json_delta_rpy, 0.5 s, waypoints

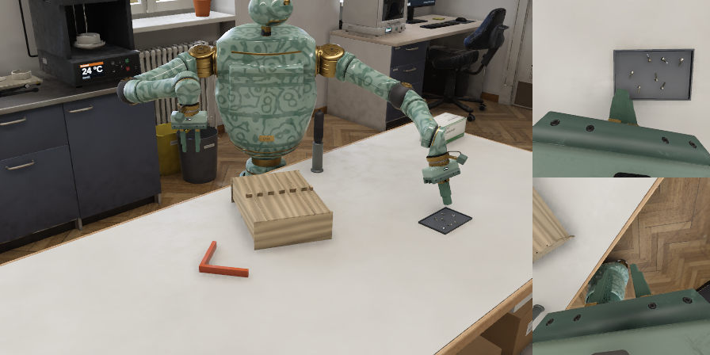R 473 -251 167, 0 0 -100, 0 -100 0, 32. L 615 567 38, 25 25 -94, 46 -88 -11, 0. Base. Camera 2195 -17 834, -91 1 -41, 1 100 0

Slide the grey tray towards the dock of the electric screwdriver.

{"left": {"position": {"x": 2.4, "y": -1.4, "z": -8.2}, "rotation": {"roll": -4.8, "pitch": -4.2, "yaw": 11.7}}, "base": {"forward": -0.1, "left": 0.0, "turn_left": 0.0}}
